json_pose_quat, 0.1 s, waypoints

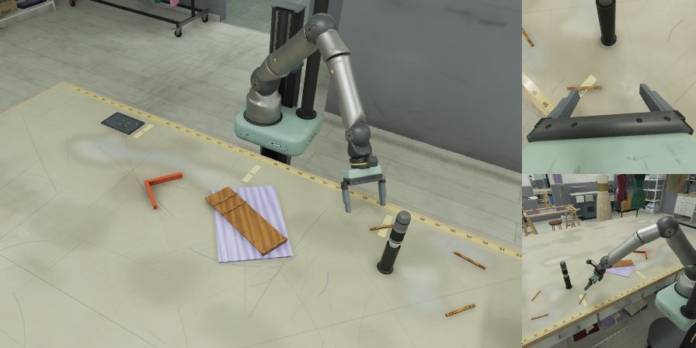R 402 548 90, 41 41 -82, 71 -71 0, 110. Base. Camera 1446 676 1030, -69 -33 -65, -47 88 5
{"arm": {"position": [0.402, 0.548, 0.090], "rotation": [0.117, -0.881, -0.364, -0.280], "gripper": 0.110}, "base": [0.000, 0.000, 0.000]}

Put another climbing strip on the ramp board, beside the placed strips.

{"arm": {"position": [0.377, 0.611, 0.074], "rotation": [0.136, -0.862, -0.338, -0.352]}}
